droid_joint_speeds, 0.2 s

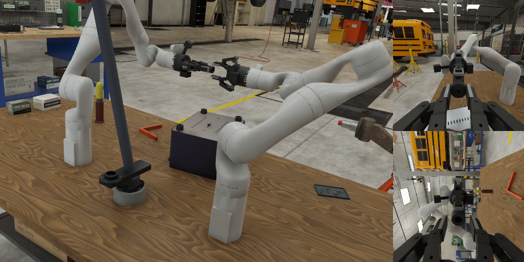R joints -38 59 -70 111 -64 39 46, 470 1 370, 0 100 0, 0 0 -100, 42. L joints -17 36 -17 112 -82 83 146, 470 55 370, 0 -100 0, -100 0 0, 27. Camera -730 -706 627, 79 51 -35, 57 -82 10

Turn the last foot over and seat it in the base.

[0.07, 0.02, -0.02, -0.01, -0.06, -0.08, 0.05, 0.51, 0.00, 0.00, 0.00, 0.00, 0.00, 0.00, 0.00, 0.83]
